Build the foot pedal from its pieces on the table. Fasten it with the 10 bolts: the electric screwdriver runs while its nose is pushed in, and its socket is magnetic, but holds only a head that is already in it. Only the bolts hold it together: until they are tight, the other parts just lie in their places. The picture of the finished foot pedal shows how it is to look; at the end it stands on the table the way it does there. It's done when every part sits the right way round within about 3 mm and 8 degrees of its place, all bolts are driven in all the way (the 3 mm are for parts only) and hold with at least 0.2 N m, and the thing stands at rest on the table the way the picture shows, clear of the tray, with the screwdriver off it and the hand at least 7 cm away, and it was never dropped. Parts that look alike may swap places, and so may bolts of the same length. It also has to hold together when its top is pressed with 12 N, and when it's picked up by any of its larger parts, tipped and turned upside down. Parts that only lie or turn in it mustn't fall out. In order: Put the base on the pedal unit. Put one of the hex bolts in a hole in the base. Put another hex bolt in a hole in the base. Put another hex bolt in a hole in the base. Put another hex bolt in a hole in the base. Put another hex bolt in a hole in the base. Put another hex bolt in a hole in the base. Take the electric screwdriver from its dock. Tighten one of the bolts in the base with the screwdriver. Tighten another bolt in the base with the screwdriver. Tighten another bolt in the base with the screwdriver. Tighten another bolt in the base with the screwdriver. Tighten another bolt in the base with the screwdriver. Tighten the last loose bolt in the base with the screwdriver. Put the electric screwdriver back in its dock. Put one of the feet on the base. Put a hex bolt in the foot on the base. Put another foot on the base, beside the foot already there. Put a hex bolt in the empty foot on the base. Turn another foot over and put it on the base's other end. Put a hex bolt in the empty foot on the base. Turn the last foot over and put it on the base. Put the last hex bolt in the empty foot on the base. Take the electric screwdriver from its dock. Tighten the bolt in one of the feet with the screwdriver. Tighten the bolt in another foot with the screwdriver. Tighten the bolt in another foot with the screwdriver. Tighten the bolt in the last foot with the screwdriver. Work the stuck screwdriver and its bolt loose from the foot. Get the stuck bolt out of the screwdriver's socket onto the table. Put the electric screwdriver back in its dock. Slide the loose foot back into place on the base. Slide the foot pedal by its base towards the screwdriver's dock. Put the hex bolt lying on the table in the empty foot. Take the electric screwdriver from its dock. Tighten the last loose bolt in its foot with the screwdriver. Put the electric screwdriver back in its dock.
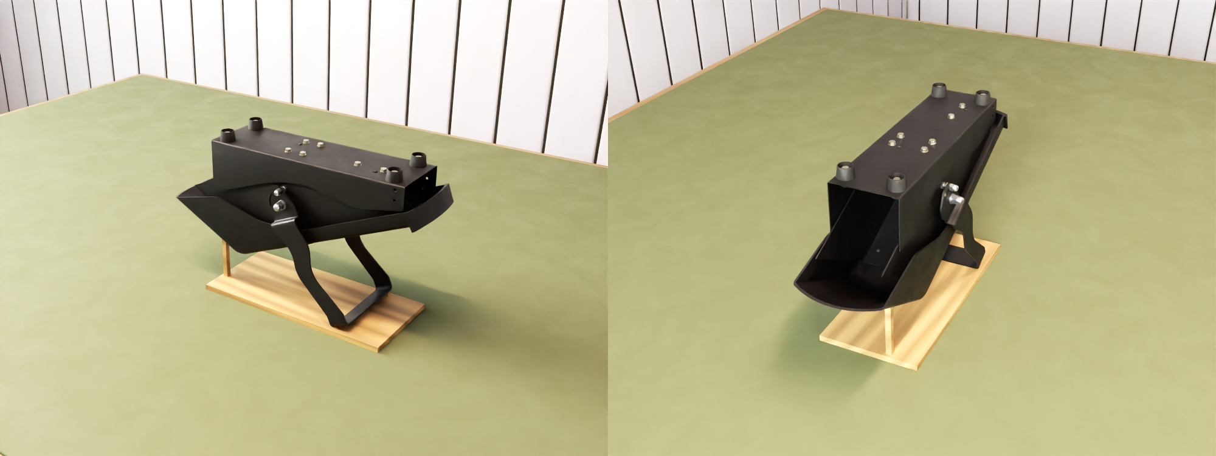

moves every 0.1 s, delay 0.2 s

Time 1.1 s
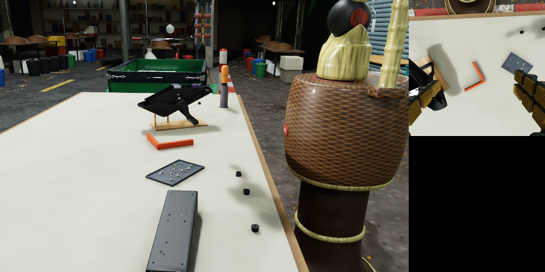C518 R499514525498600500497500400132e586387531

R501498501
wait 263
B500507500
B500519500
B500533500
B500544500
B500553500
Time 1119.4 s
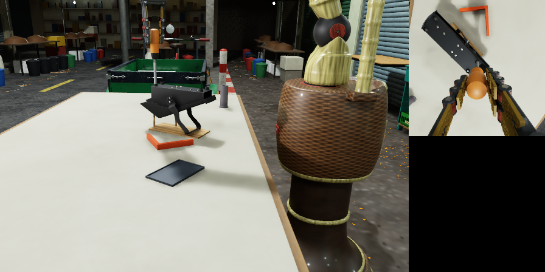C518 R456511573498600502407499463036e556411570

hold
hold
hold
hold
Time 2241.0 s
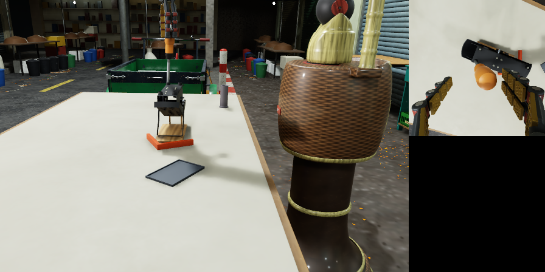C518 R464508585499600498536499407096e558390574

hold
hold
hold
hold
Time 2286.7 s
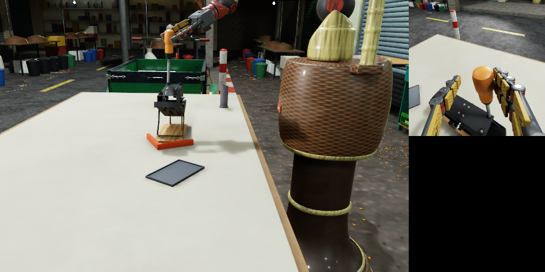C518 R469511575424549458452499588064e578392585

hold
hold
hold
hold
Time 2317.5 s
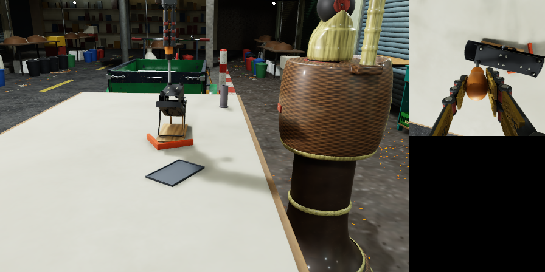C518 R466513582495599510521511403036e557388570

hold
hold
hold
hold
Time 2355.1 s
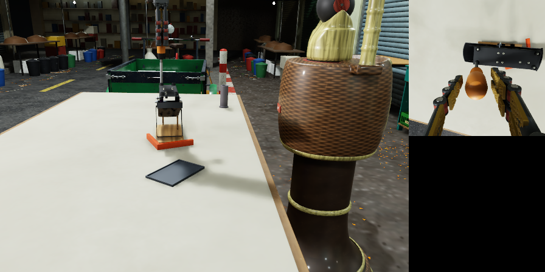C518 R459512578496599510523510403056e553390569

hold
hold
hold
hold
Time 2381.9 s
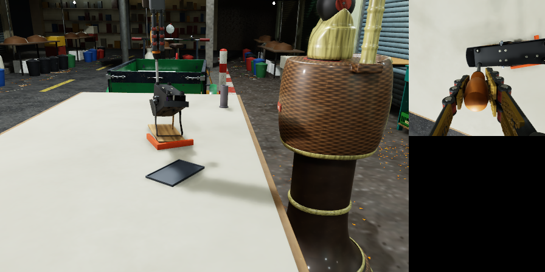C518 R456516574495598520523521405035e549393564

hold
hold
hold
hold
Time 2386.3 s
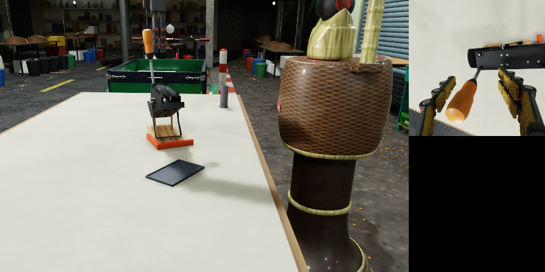C518 R456516574493597522523523405084e549392563

hold
hold
hold
hold
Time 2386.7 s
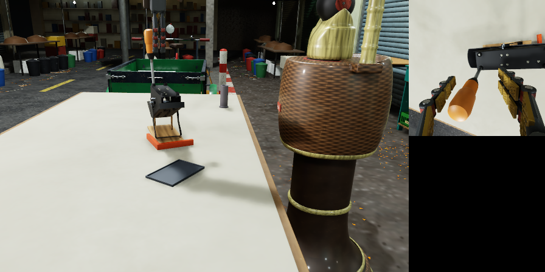C518 R456516574493597522523523405084e549392563

hold
hold
hold
hold
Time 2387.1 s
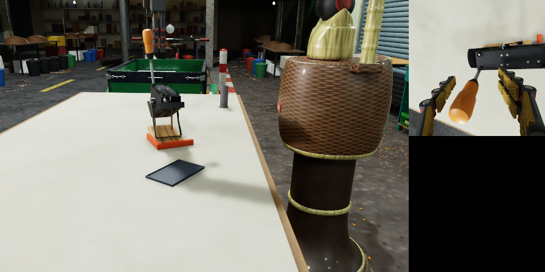C518 R456516574493597522523523405084e549392563

hold
hold
hold
hold
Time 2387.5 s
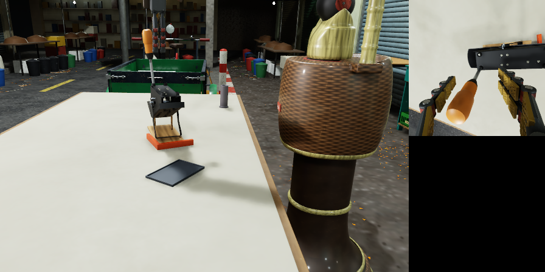C518 R456516574493597522523523405084e549392563

hold
hold
hold
hold
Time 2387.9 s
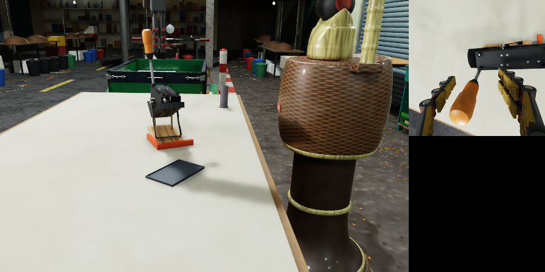C518 R456516574493597522523523405084e549392563

hold
hold
hold
hold
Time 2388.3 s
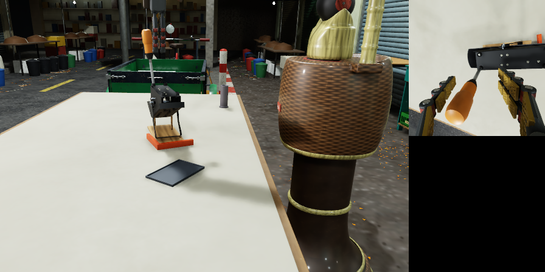C518 R456516574493597522523523405084e549392563

hold
hold
hold
hold
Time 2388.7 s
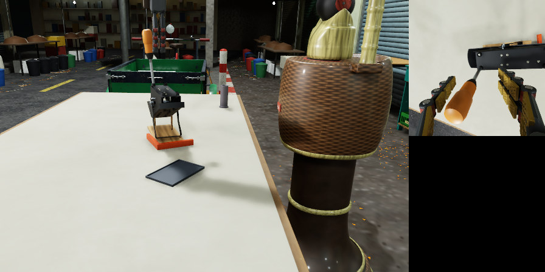C518 R456516574493597522523523405084e549392563

hold
hold
hold
hold
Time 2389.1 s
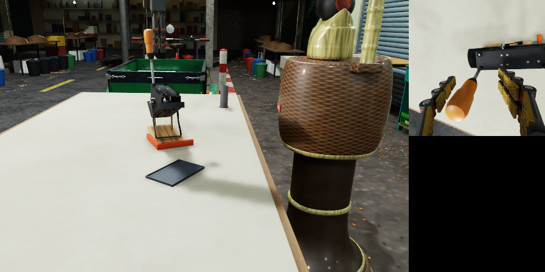C518 R456516574493597522523523405084e549392563

hold
hold
hold
hold
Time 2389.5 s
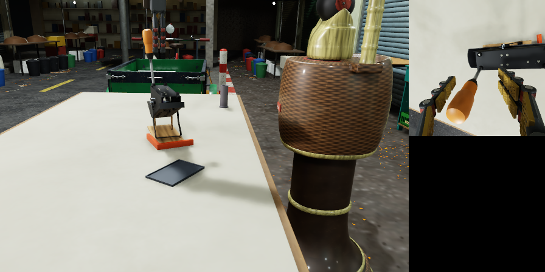C518 R456516574493597522523523405084e549392563

hold
hold
hold
hold
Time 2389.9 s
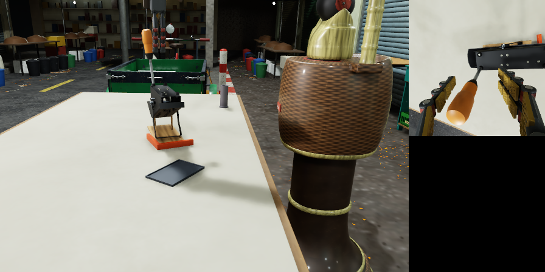C518 R456516574493597522523523405084e549392563

hold
hold
hold
hold
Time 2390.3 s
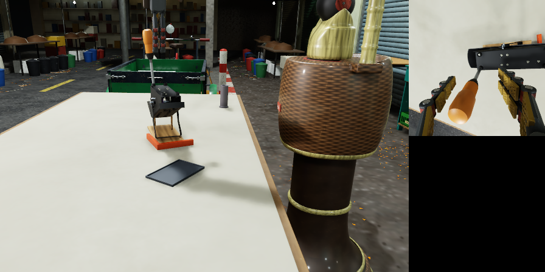C518 R456516574493597522523523405084e549392563

hold
hold
hold
hold
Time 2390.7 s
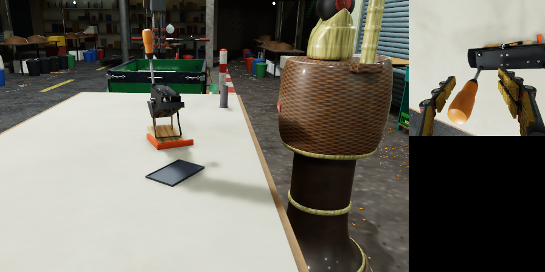C518 R456516574493597522523523405084e549392563

hold
hold
hold
hold
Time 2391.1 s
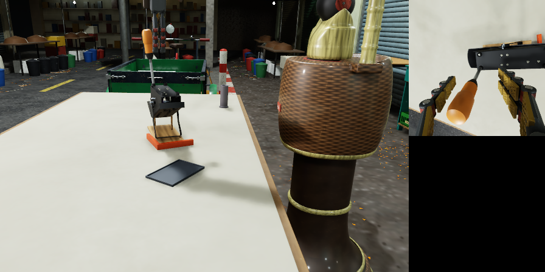C518 R456516574493597522523523405084e549392563

hold
hold
hold
hold
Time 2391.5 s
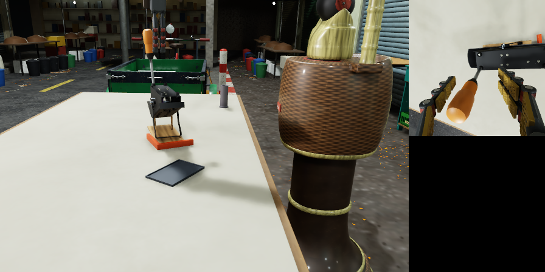C518 R456516574493597522523523405084e549392563

hold
hold
hold
hold
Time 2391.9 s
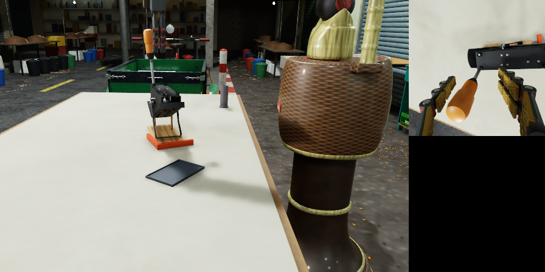C518 R456516574493597522523523405084e549392563

hold
hold
hold
hold
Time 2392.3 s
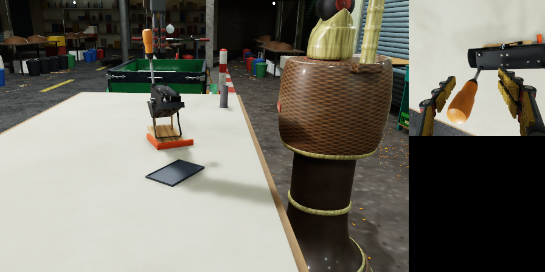C518 R456516574493597522523523405084e549392563

hold
hold
hold
hold
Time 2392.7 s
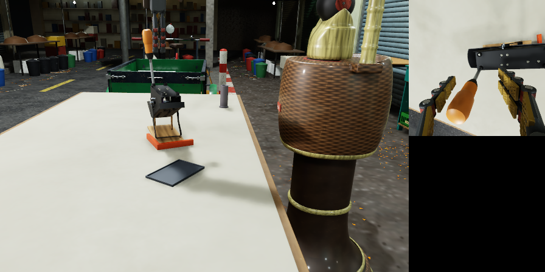C518 R456516574493597522523523405084e549392563

hold
hold
hold
hold
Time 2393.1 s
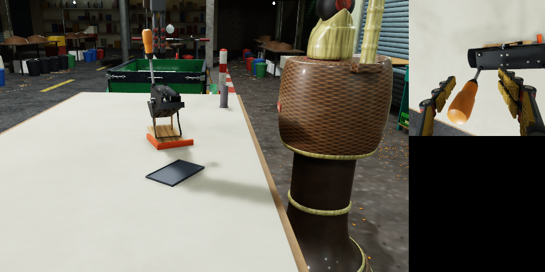C518 R456516574493597522523523405084e549392563

hold
hold
hold
hold
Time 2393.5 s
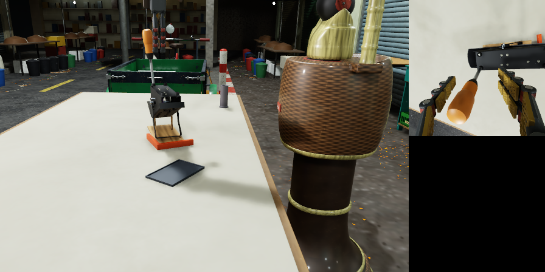C518 R456516574493597522523523405084e549392563

hold
hold
hold
hold
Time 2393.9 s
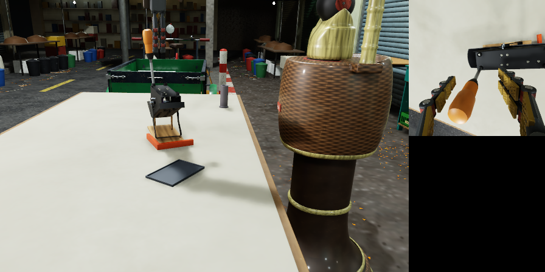C518 R456516574493597522523523405084e549392563

hold
hold
hold
hold
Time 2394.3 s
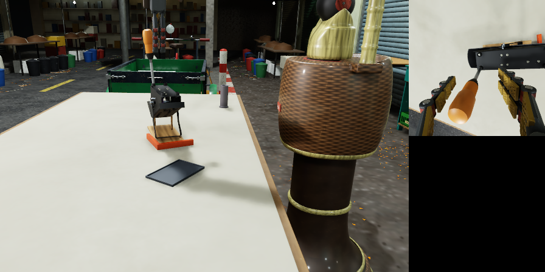C518 R456516574493597522523523405084e549392563

hold
hold
hold
hold
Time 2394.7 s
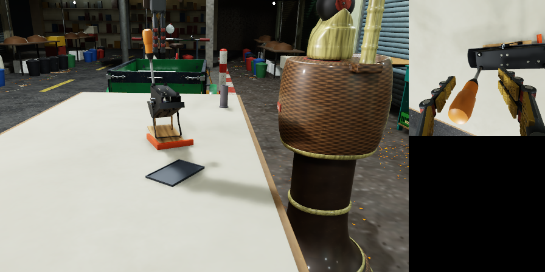C518 R456516574493597522523523405084e549392563

hold
hold
hold
hold
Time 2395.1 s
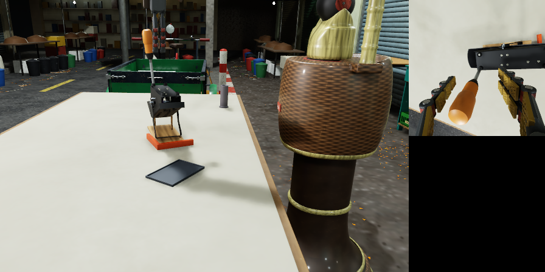C518 R456516574493597522523523405084e549392563

hold
hold
hold
hold
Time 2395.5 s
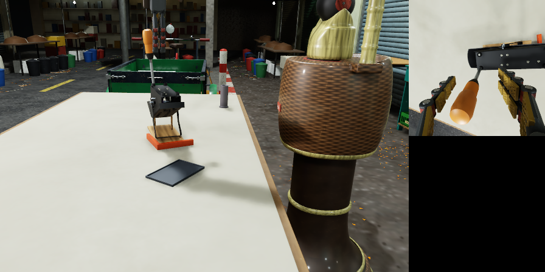C518 R456516574493597522523523405084e549392563

hold
hold
hold
hold
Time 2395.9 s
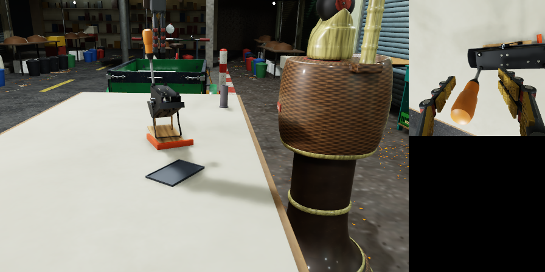C518 R456516574493597522523523405084e549392563

hold
hold
hold
hold
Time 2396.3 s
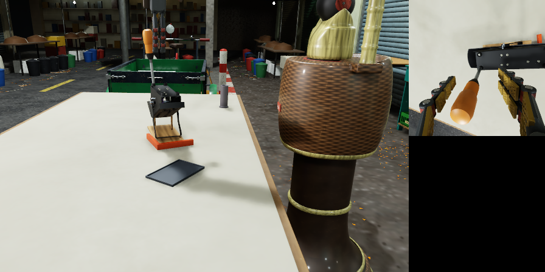C518 R456516574493597522523523405084e549392563

hold
hold
hold
hold
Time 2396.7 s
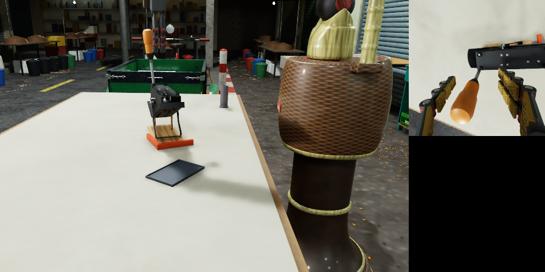C518 R456516574493597522523523405084e549392563

hold
hold
hold
hold
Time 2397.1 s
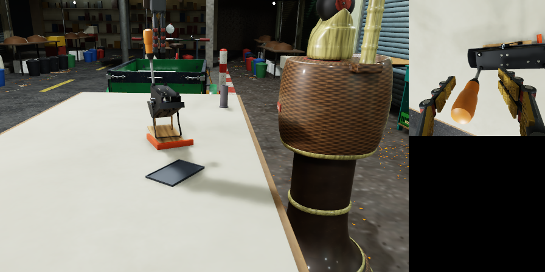C518 R456516574493597522523523405084e549392563

hold
hold
hold
hold
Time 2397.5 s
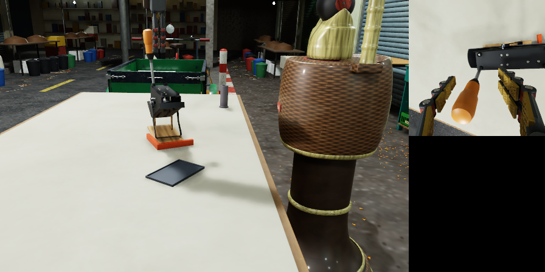C518 R456516574493597522523523405084e549392563

hold
hold
hold
hold
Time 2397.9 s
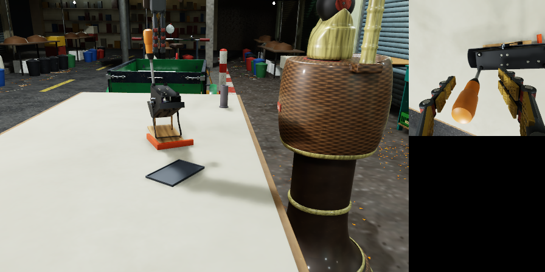C518 R456516574493597522523523405084e549392563

hold
hold
hold
hold
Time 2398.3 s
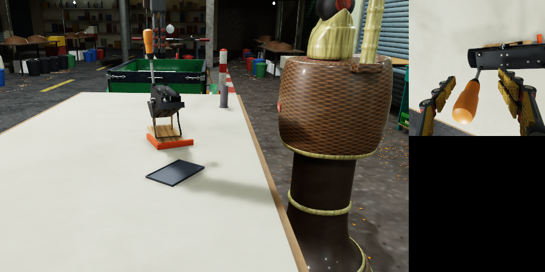C518 R456516574493597522523523405084e549392563

hold
hold
hold
hold
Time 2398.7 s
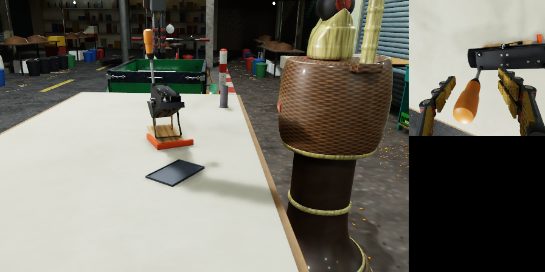C518 R456516574493597522523523405084e549392563

hold
hold
hold
hold
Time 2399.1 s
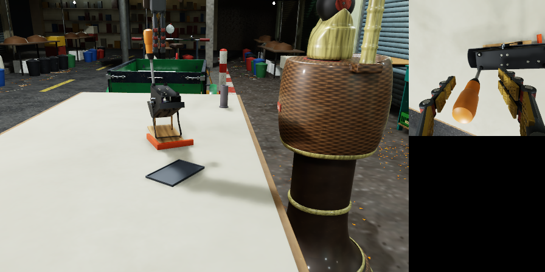C518 R456516574493597522523523405084e549392563

hold
hold
R501497502499500500500
R497495503497499498500
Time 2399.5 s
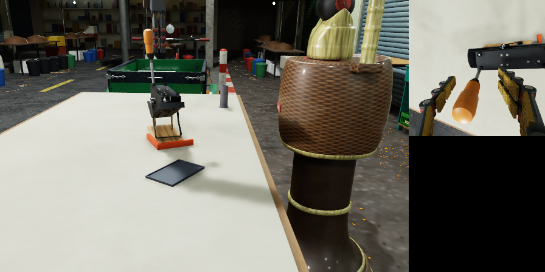C518 R456516574493597522523523405084e549392563

R493493503496498497500
R491493503495498496500
R491493503494498496500
R492493503494498496500
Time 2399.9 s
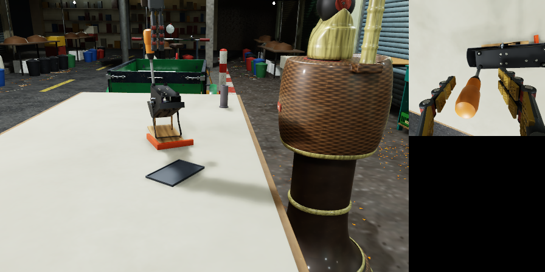C518 R454515575495598518525519405084e548393564

R492493503494498496500
R492493503495498496500
R493493503495498496500
R496495502
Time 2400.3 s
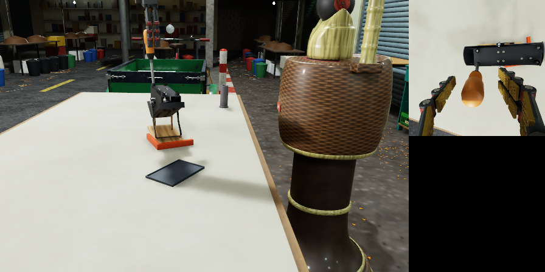C518 R450513575501599510529509405084e544396567

hold
hold
R502498501500500500476
hold
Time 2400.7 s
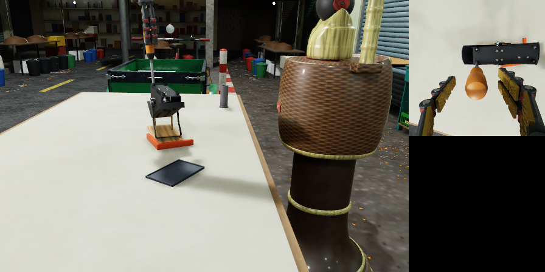C518 R449512576504600507530505405084e541398568

hold
hold
hold
hold
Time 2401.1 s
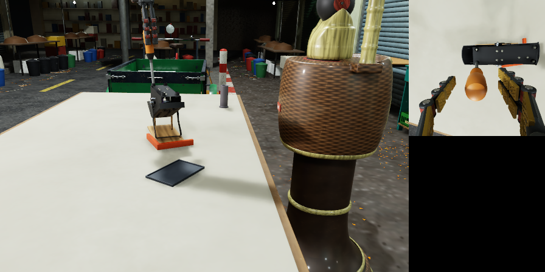C518 R449512576504600507530505405083e541398568

hold
hold
hold
hold
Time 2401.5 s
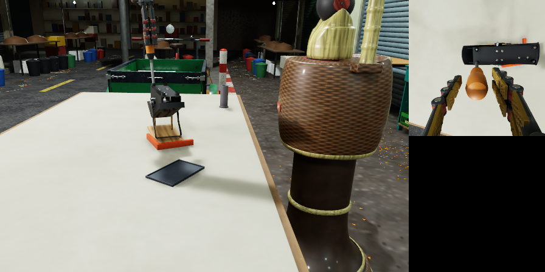C518 R449512576504600507530505405060e541398568

hold
hold
hold
hold
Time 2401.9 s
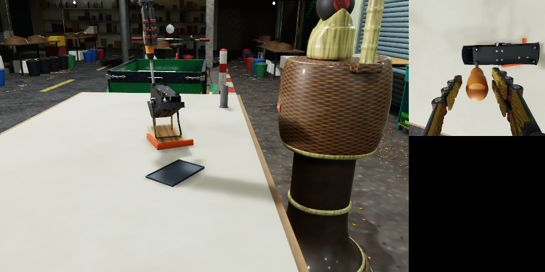C518 R449512576504600507530505405060e541398568

hold
hold
hold
hold
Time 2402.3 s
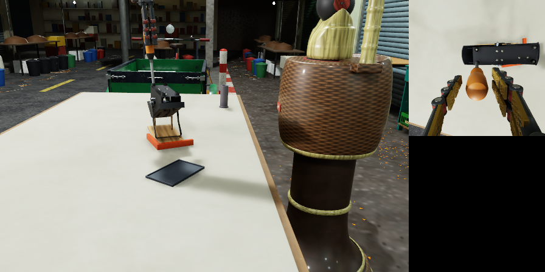C518 R449512576504600507530505405060e541398568

hold
hold
R501498500500500500490
R500499500
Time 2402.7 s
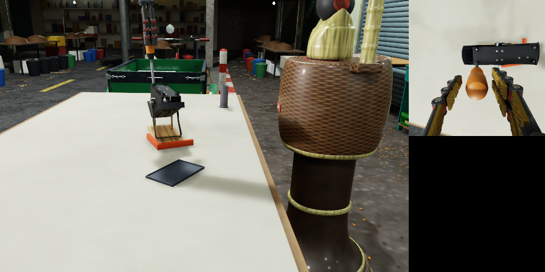C518 R449512576504600507530505405060e541398568

R499500500500500499460
hold
hold
hold
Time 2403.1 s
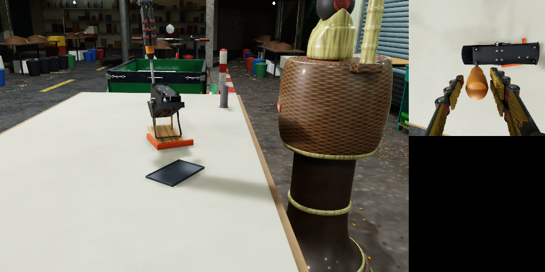C518 R448512575505600507530505405048e541399568

hold
hold
hold
R501498501500500501500
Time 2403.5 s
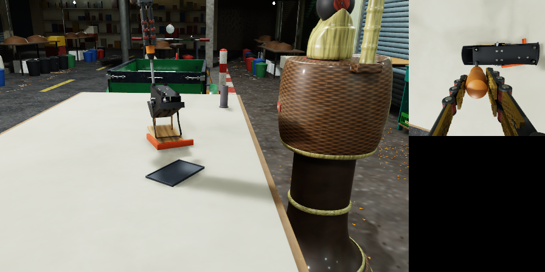C518 R448512576505600507530505405037e540399568

R502498501
R504498499501500503500
R506498498502500505500
R507498498502500506500
